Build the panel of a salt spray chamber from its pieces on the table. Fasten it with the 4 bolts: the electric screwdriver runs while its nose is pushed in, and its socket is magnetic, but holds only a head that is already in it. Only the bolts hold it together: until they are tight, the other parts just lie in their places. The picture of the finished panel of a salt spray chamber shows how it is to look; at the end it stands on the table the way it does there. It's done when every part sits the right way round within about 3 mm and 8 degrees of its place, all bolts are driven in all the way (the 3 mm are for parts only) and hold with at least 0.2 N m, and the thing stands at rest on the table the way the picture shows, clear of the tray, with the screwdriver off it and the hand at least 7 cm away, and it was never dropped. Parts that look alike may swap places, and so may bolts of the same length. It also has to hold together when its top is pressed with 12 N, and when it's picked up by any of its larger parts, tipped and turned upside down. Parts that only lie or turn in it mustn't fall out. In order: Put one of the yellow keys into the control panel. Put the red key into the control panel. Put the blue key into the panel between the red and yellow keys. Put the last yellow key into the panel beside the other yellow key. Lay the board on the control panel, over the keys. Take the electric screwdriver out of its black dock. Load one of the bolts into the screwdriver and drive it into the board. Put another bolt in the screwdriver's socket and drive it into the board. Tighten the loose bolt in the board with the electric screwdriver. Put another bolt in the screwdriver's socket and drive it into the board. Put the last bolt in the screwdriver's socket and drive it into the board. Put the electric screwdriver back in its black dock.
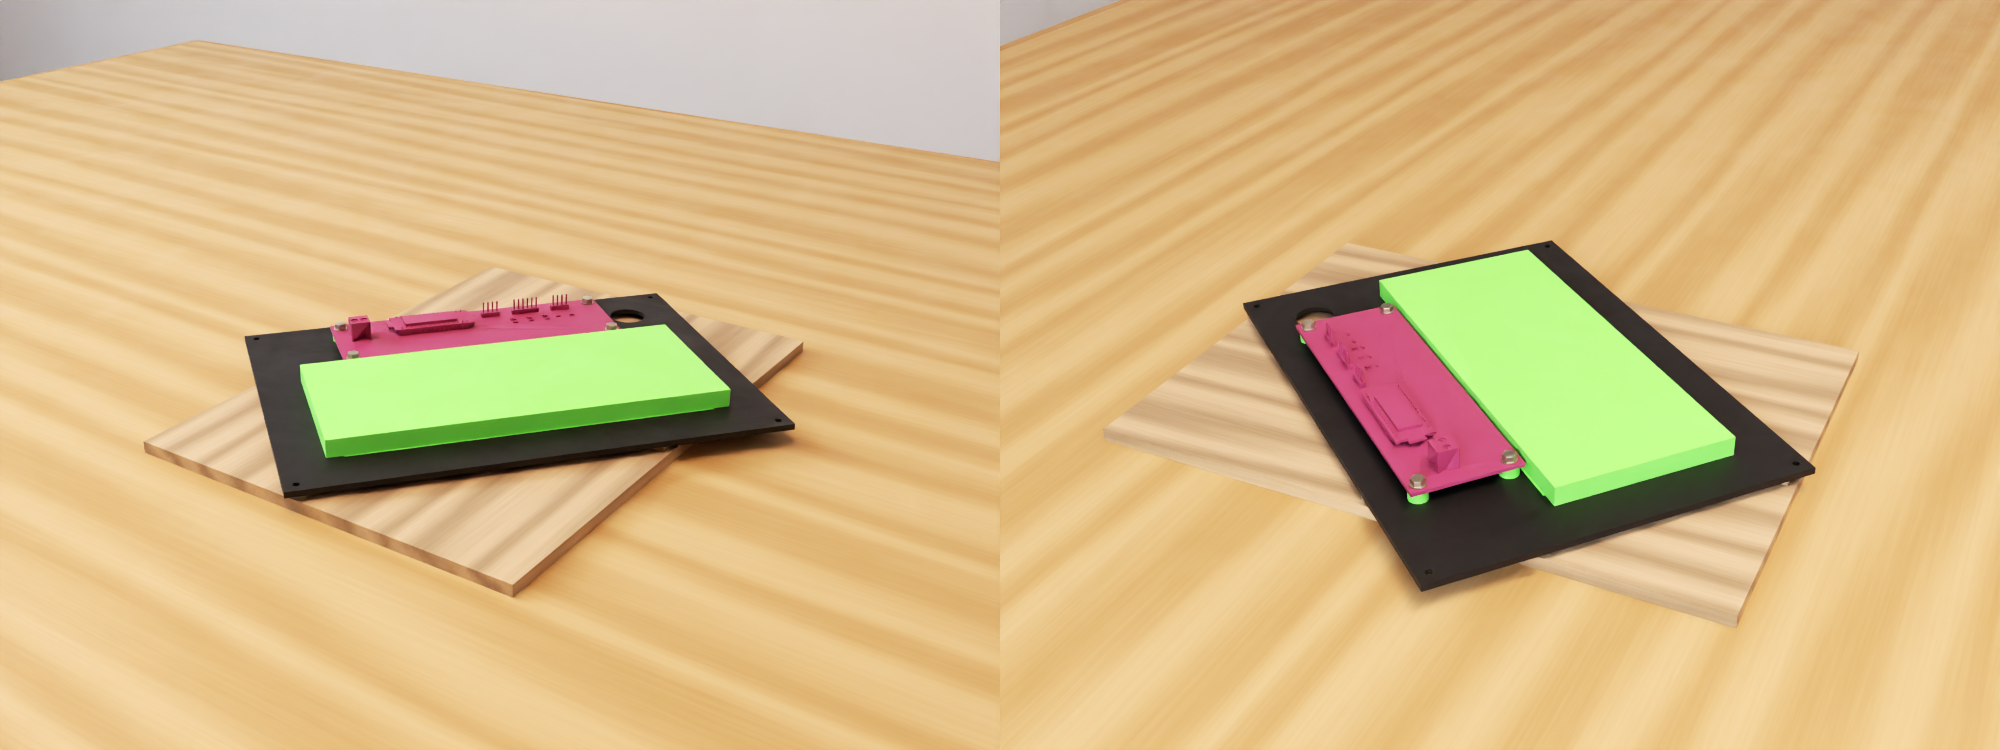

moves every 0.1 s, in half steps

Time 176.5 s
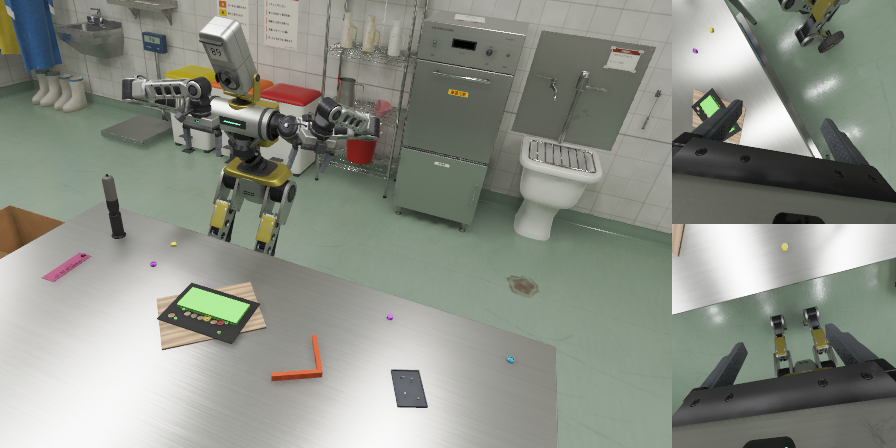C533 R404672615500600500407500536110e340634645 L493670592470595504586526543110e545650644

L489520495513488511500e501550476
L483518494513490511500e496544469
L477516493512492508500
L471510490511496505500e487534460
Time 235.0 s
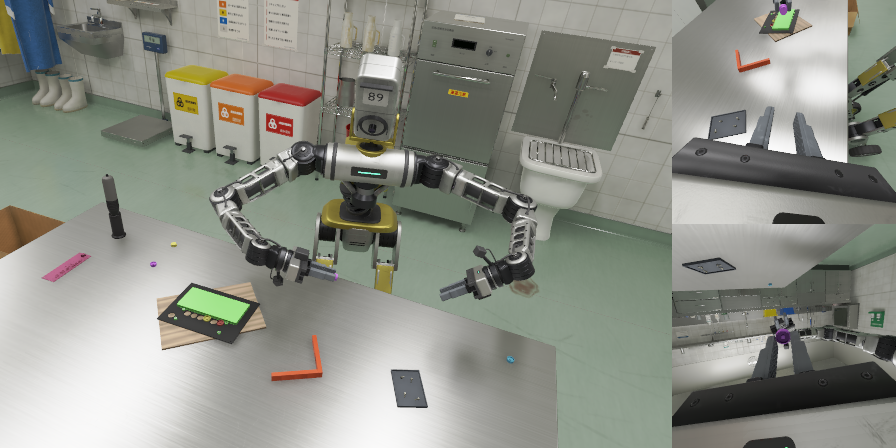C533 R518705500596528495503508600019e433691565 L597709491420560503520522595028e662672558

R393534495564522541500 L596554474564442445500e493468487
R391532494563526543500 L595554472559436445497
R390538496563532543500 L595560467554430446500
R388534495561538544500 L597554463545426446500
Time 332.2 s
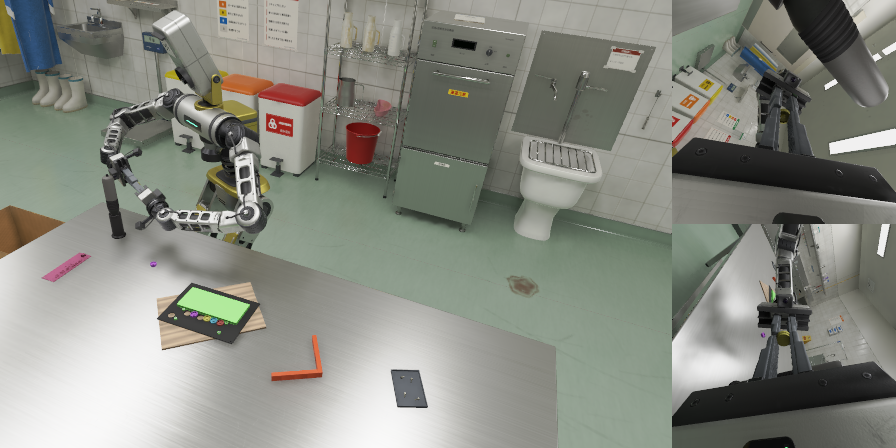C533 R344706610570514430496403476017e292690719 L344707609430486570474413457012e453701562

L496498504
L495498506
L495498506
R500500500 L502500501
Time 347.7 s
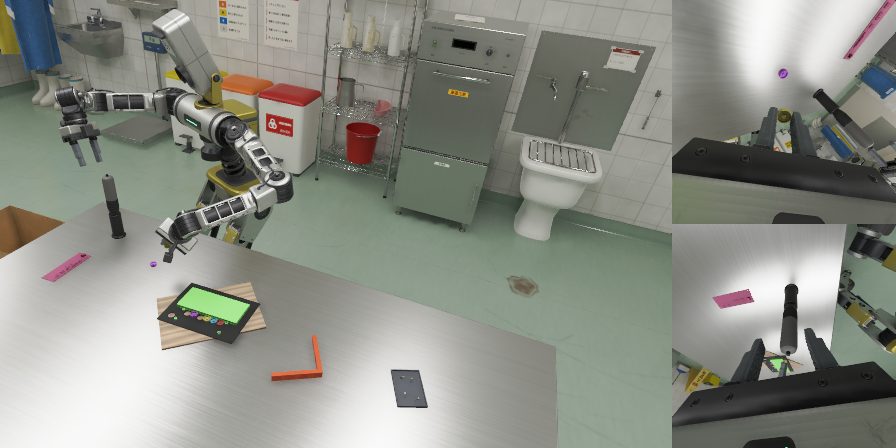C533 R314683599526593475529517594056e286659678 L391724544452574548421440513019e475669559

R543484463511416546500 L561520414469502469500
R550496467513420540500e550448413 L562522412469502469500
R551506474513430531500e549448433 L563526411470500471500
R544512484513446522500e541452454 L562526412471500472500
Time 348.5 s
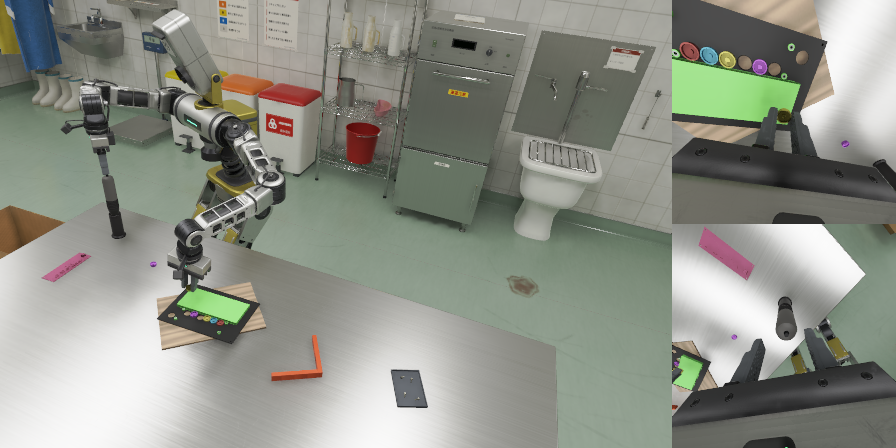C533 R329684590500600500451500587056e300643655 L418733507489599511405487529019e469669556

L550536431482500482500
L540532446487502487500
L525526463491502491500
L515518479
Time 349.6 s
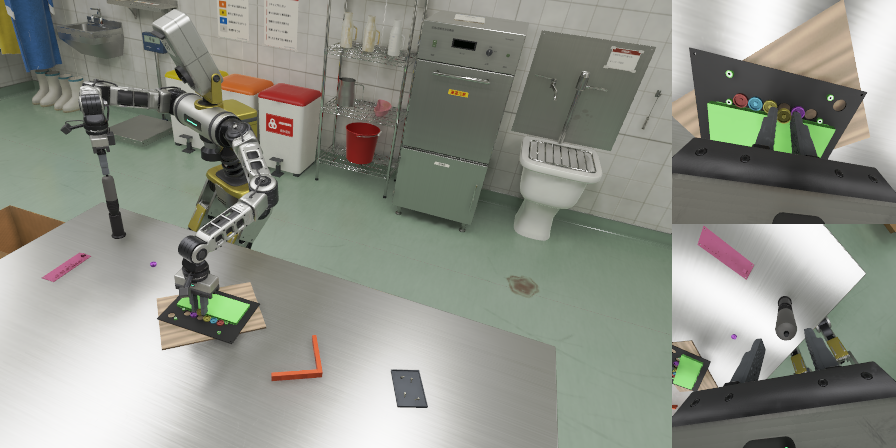C533 R329684590500600500452500587056e300643655 L427741494500600500405501530019e464672554

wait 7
L500506500
L501512498
L501518498
L499516497
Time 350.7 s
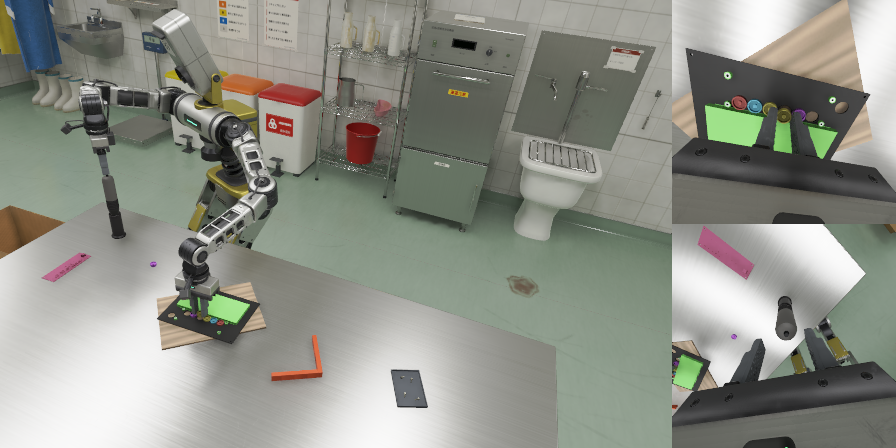C533 R329684590500600500452500587056e300643655 L427743493500600500405500530019e464673554

L498512499
L498508499
hold
L502502501
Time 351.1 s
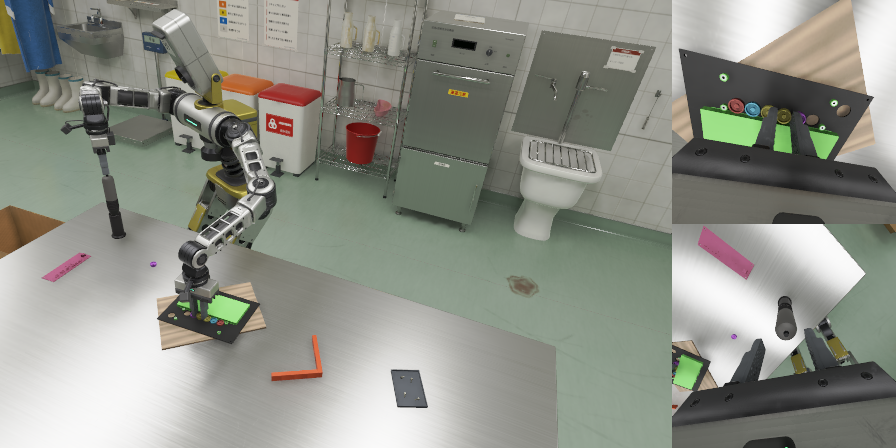C533 R329684591500600500452500587056e300643655 L427745493500600500405501530019e463674554

hold
L503502504
L501502503
L499502502
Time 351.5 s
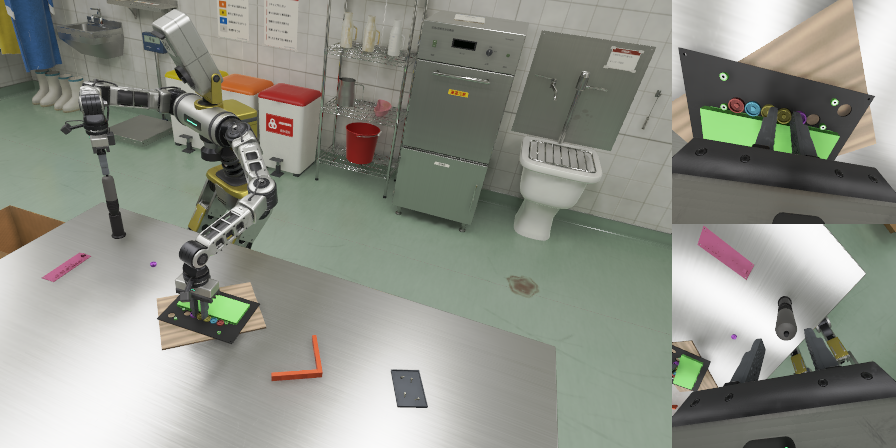C533 R329684590500600500452500587056e300643655 L427745494500600500405500530019e463674554

L497502501
L498502499
L499502497
hold
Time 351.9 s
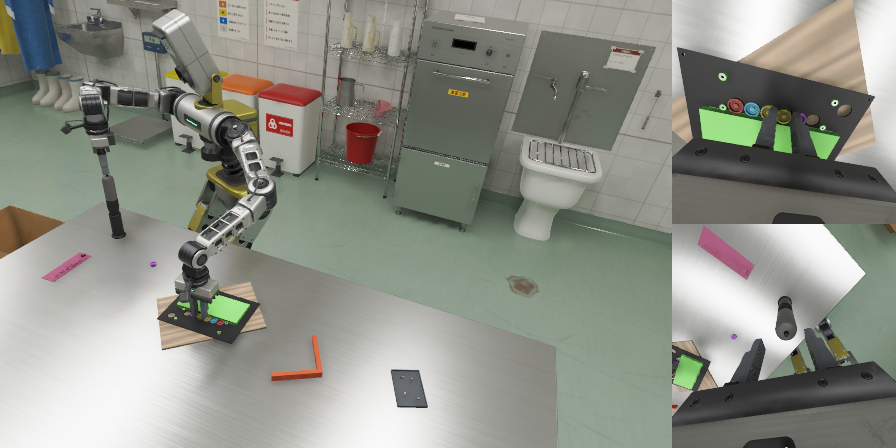C533 R329684591500600500452500587056e300643655 L427745494501600500405501530019e463674554

L501502498
hold
L502502501
hold
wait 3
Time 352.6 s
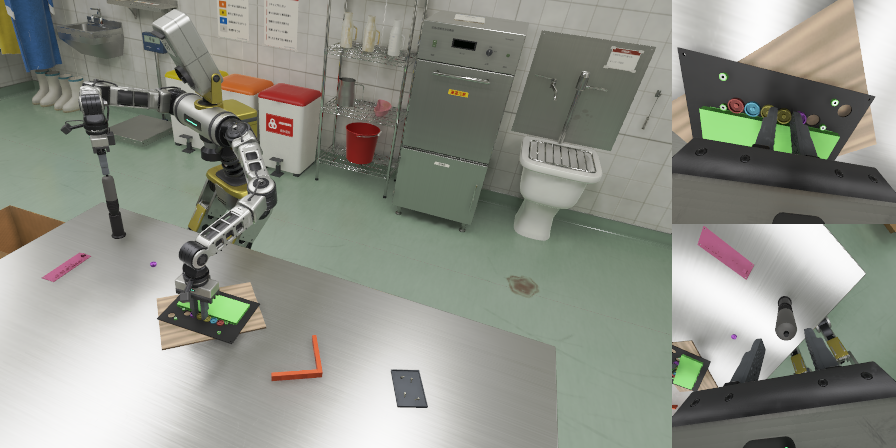C533 R329684591500600500452500587056e300643655 L427745493500600500405500530019e463674554

L500502500500500500515
L500502500500500500505
L501500498500500500504
hold
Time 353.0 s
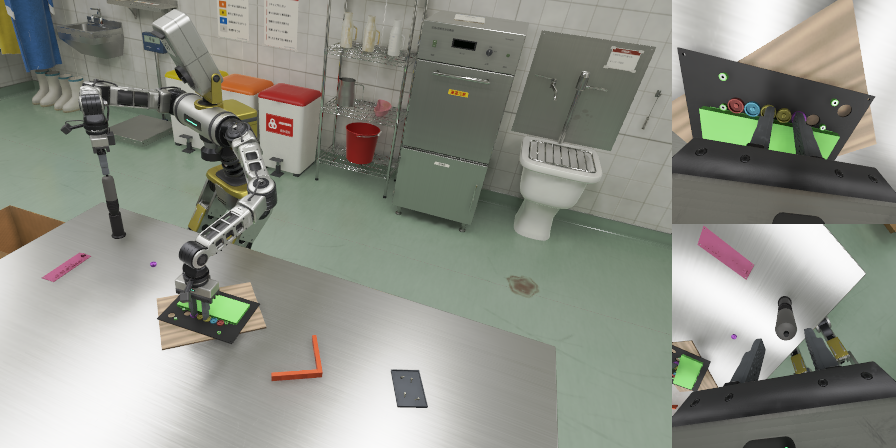C533 R329684590500600500452500587056e300643655 L427745493500600500405500530027e463674554

L501498498
L498496499
L500492500
hold
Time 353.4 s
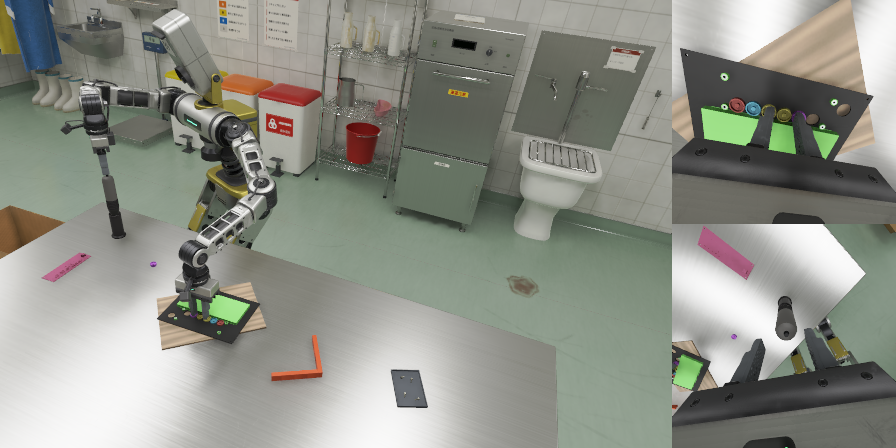C533 R329684590500600500452500587056e300643655 L427744493500600500405500530027e463673554

hold
hold
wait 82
L498494499
L497484501
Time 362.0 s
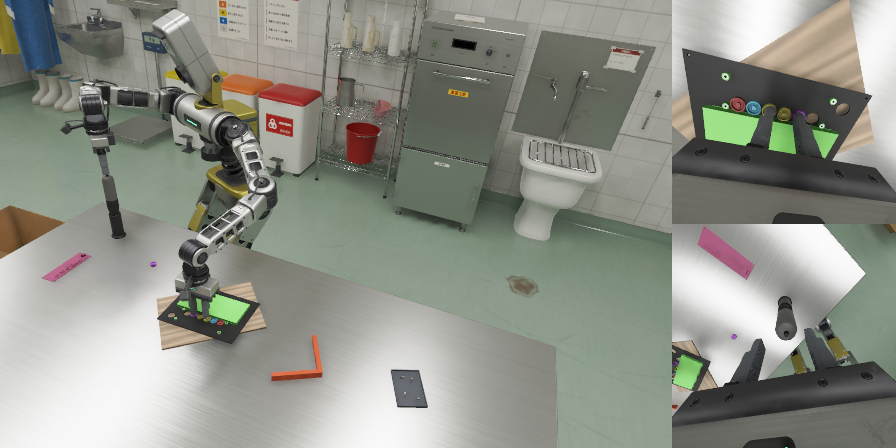C533 R329684590500600500452500587056e300643655 L427743493500600500405500530027e463673554

L495468506500504500500
L488456514500508500500
L472454533500514500500
L450464555500520500500
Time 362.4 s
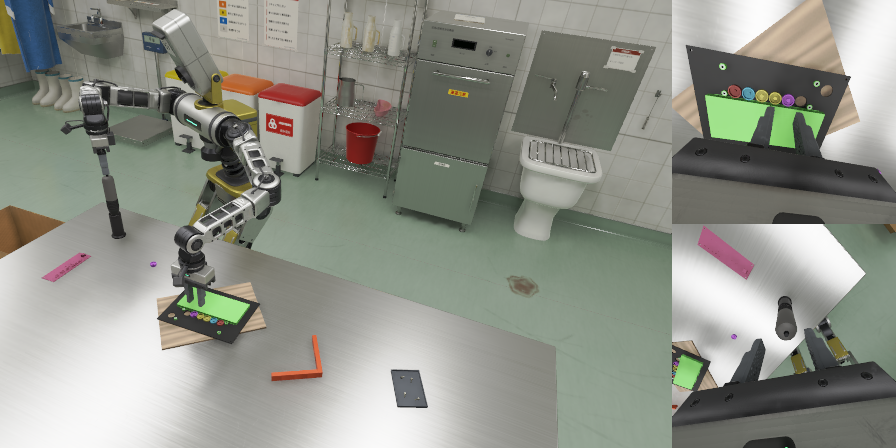C533 R329684590500600500452500587056e300643655 L423735498500600499407500538027e466670555

L436474569500526500500
L432482573503530499505
L429490574503532499500
L425498579502534501497
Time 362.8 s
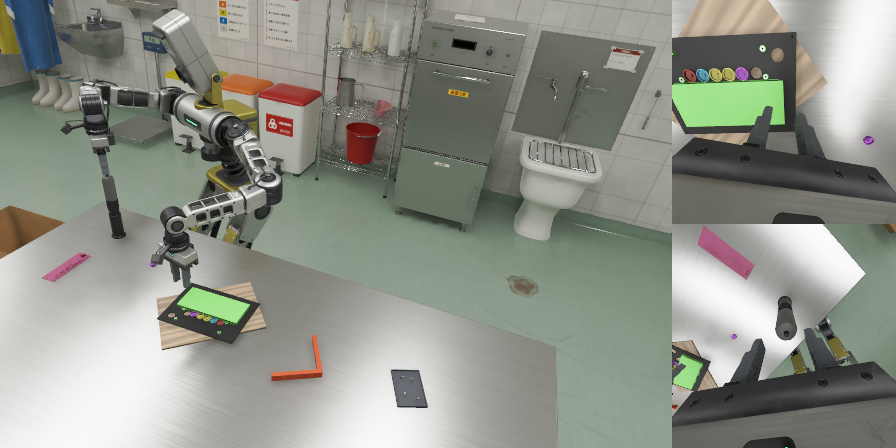C533 R329684590500600500452500587056e300643655 L408731514501600500418501557032e467670555

L426504581500536500500
L427508580500536500500e474506489
L428510576502536501500
L429512574502534501500
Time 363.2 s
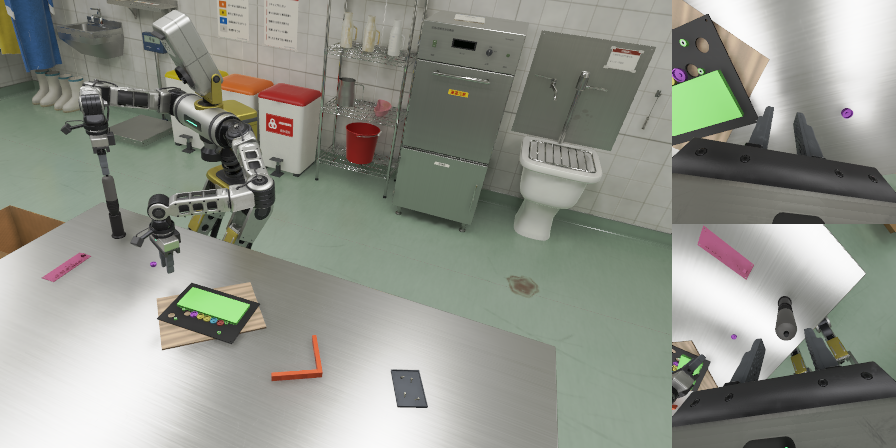C533 R329684590500600500452500587056e300643655 L392733531500600499436501577029e462671553

L428518576502532501500
L427524578500530500500
L432528573500528500500
L443530565500522500500
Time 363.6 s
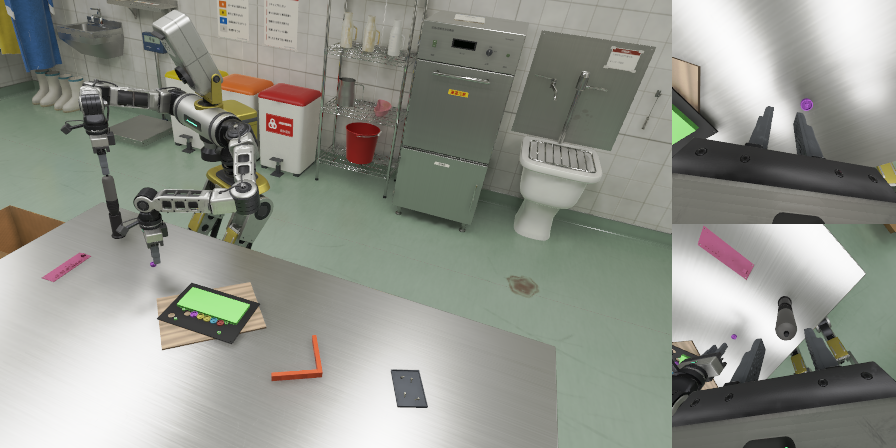C533 R329684590500600500452500587056e300643655 L378738547501600499454501589029e451677551

L458528548502514501500
L474522529502508501500
L487514513500504500500
hold
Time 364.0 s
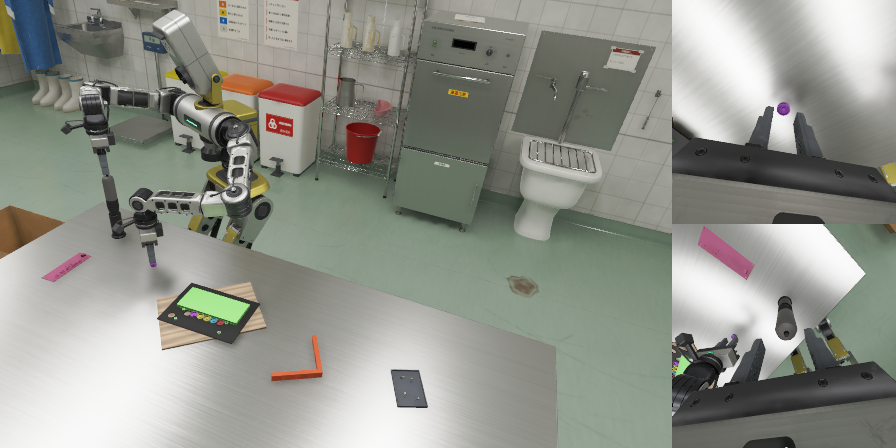C533 R329684590500600500452500587056e300643655 L373742552501600500459501591029e444680550

hold
hold
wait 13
L500502500
L498506499
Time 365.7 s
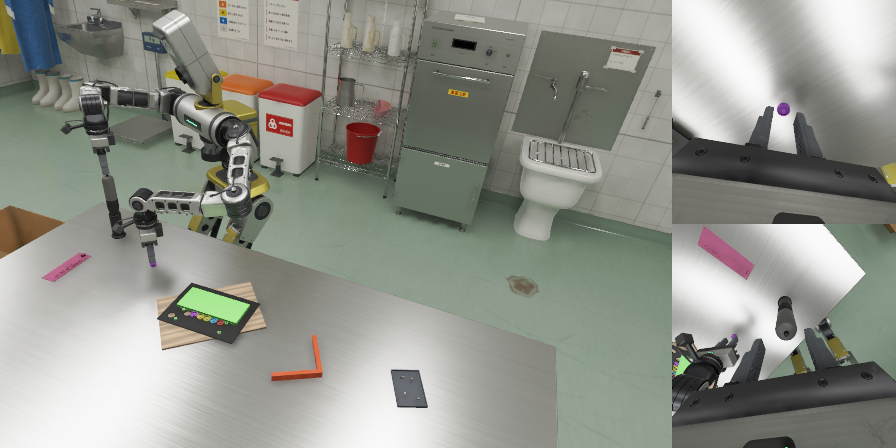C533 R329684590500600500452500587056e300643655 L373742552500600500459501591029e444680550

L498510499
L498512499
L500512500
L500512500
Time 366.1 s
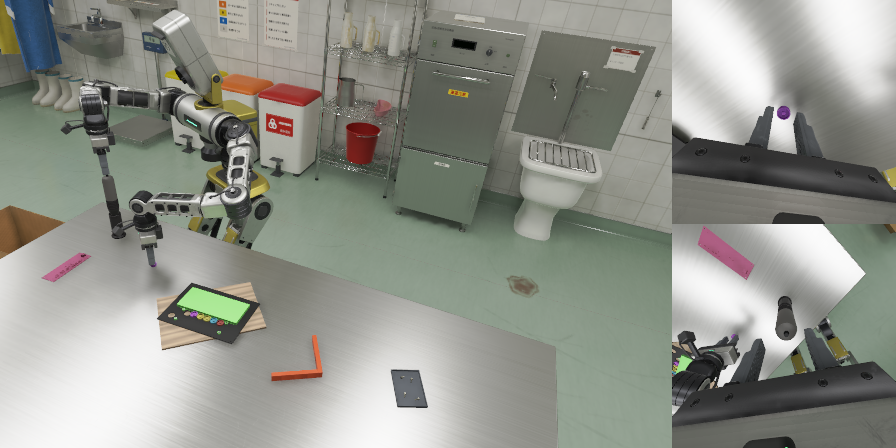C533 R329684590500600500452500587056e300643655 L372744552500600500459501591029e444681551

L500512500
L498510499
L498510499
L500512500
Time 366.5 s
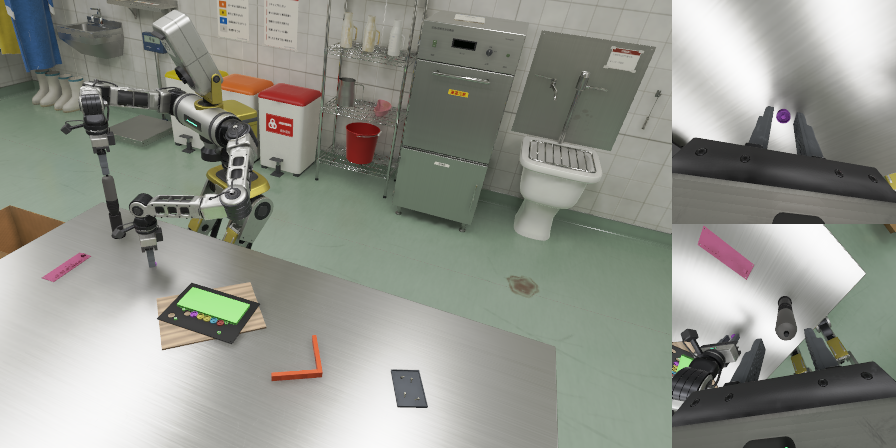C533 R329684590500600500452500587056e300643655 L372747552501600500459500591029e443682551

L502512501
L501508498
L499506497
L500506500
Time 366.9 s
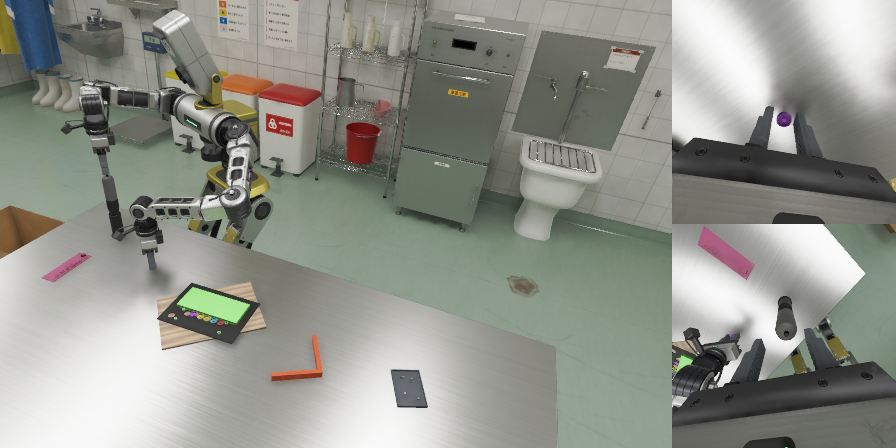C533 R329684590500600500452500587056e300643655 L372749552500600500459501591029e443683551

L500506500
L500506500e499494497
L500500500e500500500
hold
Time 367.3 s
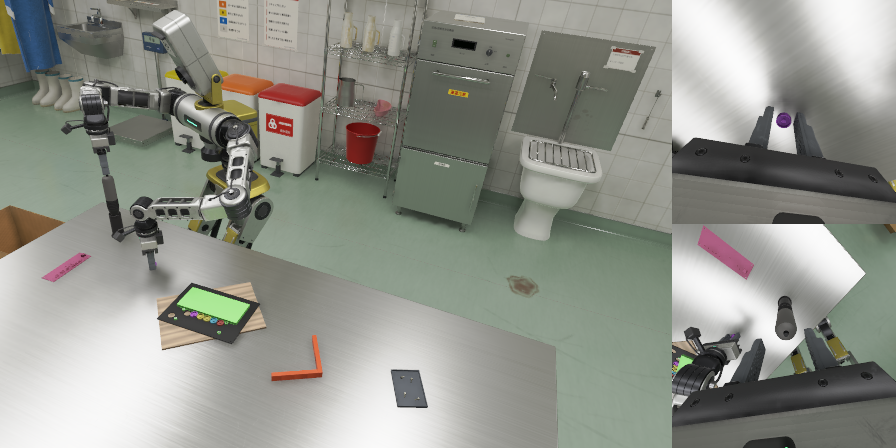C533 R329684591500600500452500587056e300643655 L372749552500600500459500591029e443683551

hold
hold
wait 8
L502496501
L501492503500500500503
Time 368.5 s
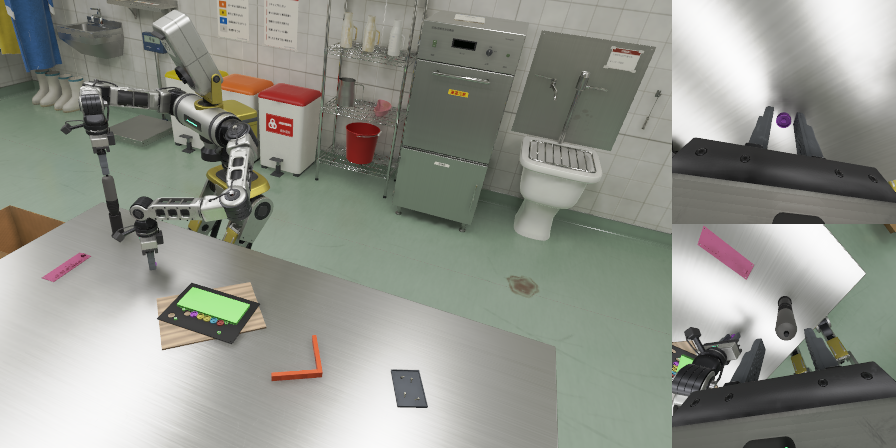C533 R329684590500600500452500587056e300643655 L372749552500600500459501591029e443683551

L499492502500500500503
L500494500500500500495
hold
hold
